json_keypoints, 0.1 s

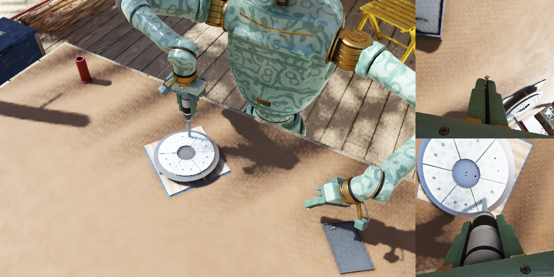R 464 -144 171, 0 1 -100, 1 -100 -1, 33. L 532 311 73, 10 -60 -79, 60 -59 53, 2. Base. Camera 1157 340 976, -57 -34 -75, -51 86 0
{"right": {"points": [464.2, -145.1, 291.2, 463.7, -117.5, 171.5, 464.1, -170.1, 171.0]}, "left": {"points": [519.4, 383.7, 168.1, 538.5, 304.6, 79.2, 525.0, 317.8, 67.3]}, "base": [0.0, 0.0, 0.000]}

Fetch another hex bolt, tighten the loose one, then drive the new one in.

{"right": {"points": [464.4, -145.3, 286.7, 464.2, -123.0, 166.9, 464.5, -165.5, 166.5]}, "left": {"points": [513.1, 373.4, 166.2, 533.6, 287.5, 84.1, 521.7, 303.4, 68.3]}}
